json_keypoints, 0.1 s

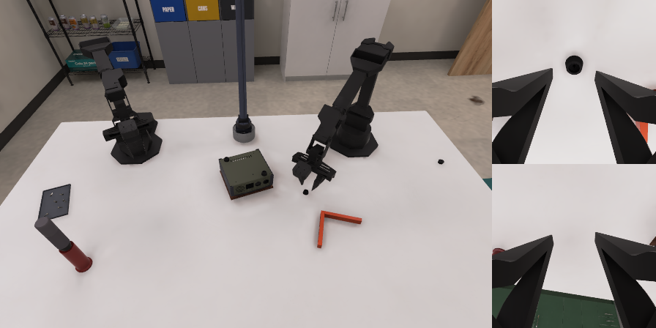R 298 -349 186, 24 11 -96, -44 90 -1, 40. L 337 224 40, 13 -11 -99, 67 74 0, 40. Camera 974 6 810, -70 0 -71, 2 100 -2
{"right": {"points": [269.6, -362.5, 302.3, 311.4, -376.1, 186.7, 284.9, -322.4, 186.3]}, "left": {"points": [321.7, 237.3, 158.0, 357.2, 246.0, 39.8, 316.5, 201.4, 39.7]}}

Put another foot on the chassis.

{"right": {"points": [269.7, -362.4, 302.3, 311.5, -376.1, 186.7, 284.9, -322.3, 186.3]}, "left": {"points": [322.4, 236.8, 148.2, 357.8, 245.5, 30.0, 317.2, 200.9, 29.9]}}
